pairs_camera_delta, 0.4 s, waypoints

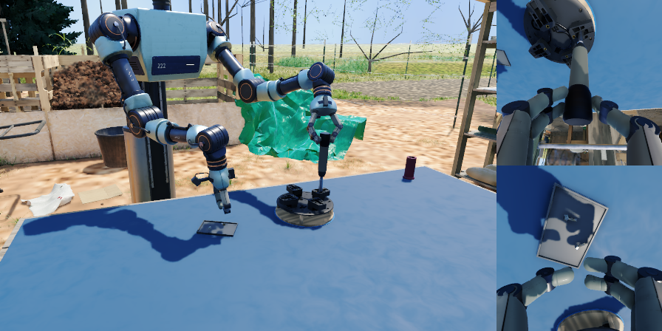R -71 138 1070, 13 91 39, -26 -35 90, 10, tips 0 -14 129, 12 13 130, -12 13 130. L 252 -88 1128, -1 96 -26, 100 1 1, 27, tips 0 22 145, 12 -21 146, -12 -22 146. Base. Camera 1289, 0 -95 -32

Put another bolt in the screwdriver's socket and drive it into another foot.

R: position x=-40 y=+27 z=-5 rotation rx=-5.3 ry=-15.4 rz=+2.4 grip=+1 thumb thumb_x=+0 thumb_y=+0 thumb_z=+0 index index_x=+0 index_y=+1 index_z=+0 middle middle_x=+0 middle_y=+1 middle_z=+0 | L: position x=+0 y=+5 z=+3 rotation rx=+0.1 ry=+0.4 rz=+0.3 grip=-15 thumb thumb_x=+0 thumb_y=-23 thumb_z=-10 index index_x=+0 index_y=+17 index_z=-5 middle middle_x=+0 middle_y=+20 middle_z=-8
